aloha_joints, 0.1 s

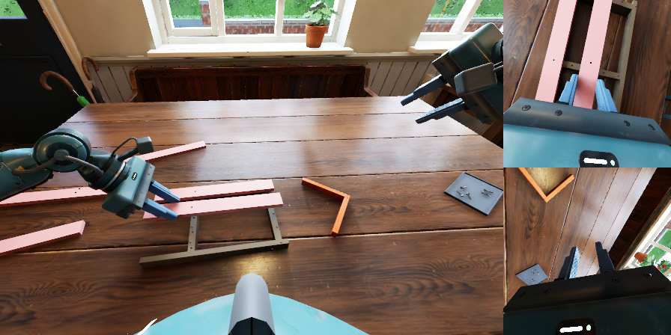R joints 85 73 -50 123 83 -89 -82, 450 -297 277, 63 12 -76, 56 61 56, 32. L joints 57 69 -59 123 -80 67 -34, 384 178 74, 8 -56 -82, -99 -14 0, 34. Torso joints 261. Base. Head 0 42. Camera 113 0 436, 74 0 -67, 0 -100 0
[1.003, 1.209, -1.034, 2.151, -1.400, 1.161, -0.597, 0.31, 1.488, 1.274, -0.876, 2.151, 1.447, -1.556, -1.434, 0.29, 0.261, 0.000, 0.000, 0.000, 0.000, 0.732]

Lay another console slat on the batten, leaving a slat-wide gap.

[0.959, 1.216, -1.050, 2.140, -1.420, 1.116, -0.634, 0.23, 1.488, 1.274, -0.877, 2.151, 1.447, -1.556, -1.434, 0.29, 0.261, 0.000, 0.000, 0.000, 0.000, 0.735]
